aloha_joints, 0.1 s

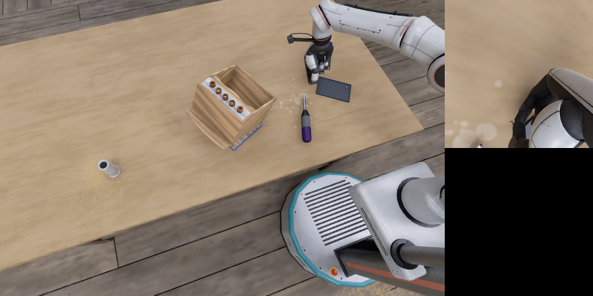R joints -12 49 66 -39 94 9, 636 118 25, -71 4 -71, 63 -44 -65, 0, tips 25 58 154, 27 74 156, 9 62 96, -14 59 85, -31 57 77. Torso joints 415. Base. Camera 198 706 838, 32 -14 -94, -32 -95 3
[-0.218, 0.860, 1.156, -0.682, 1.632, 0.158, 0.00, 0.025, 0.058, 0.154, 0.027, 0.074, 0.156, 0.009, 0.062, 0.096, -0.014, 0.059, 0.085, -0.031, 0.057, 0.077, 0.415, 0.000, 0.000, 0.000]

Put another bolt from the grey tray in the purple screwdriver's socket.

[-0.217, 0.824, 1.212, -0.576, 1.502, -0.047, 0.00, 0.025, 0.061, 0.153, 0.027, 0.072, 0.156, 0.009, 0.063, 0.097, -0.014, 0.059, 0.085, -0.030, 0.057, 0.078, 0.415, 0.000, 0.000, 0.000]
